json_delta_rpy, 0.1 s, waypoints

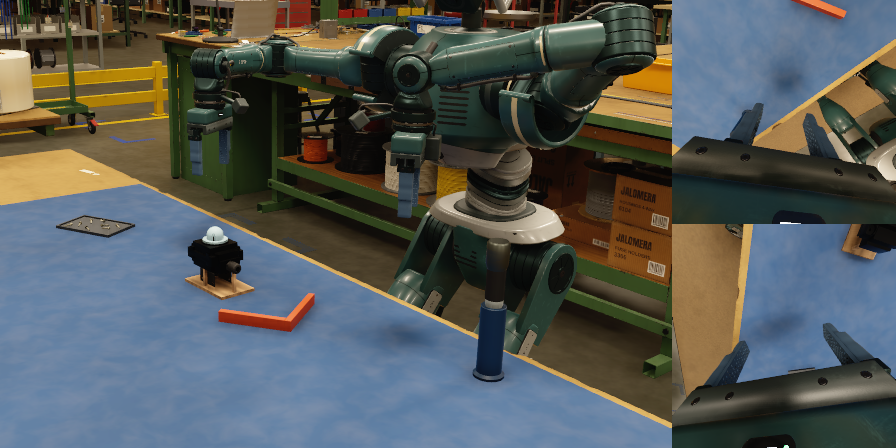R 378 -389 940, 0 0 -100, 87 50 0, 104. L 370 210 993, 0 -1 -100, -79 -62 0, 57. Base. Camera 1304 1198 1377, -60 -75 -30, -79 62 2

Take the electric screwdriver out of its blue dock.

{"right": {"position": {"x": 0.2, "y": 0.7, "z": 0.2}, "rotation": {"roll": 0.2, "pitch": 0.4, "yaw": -0.5}}, "left": {"position": {"x": -5.7, "y": 48.5, "z": 12.8}, "rotation": {"roll": 0.5, "pitch": 0.1, "yaw": 6.5}}, "base": {"forward": -0.3, "left": 0.5, "turn_left": 0.0}}
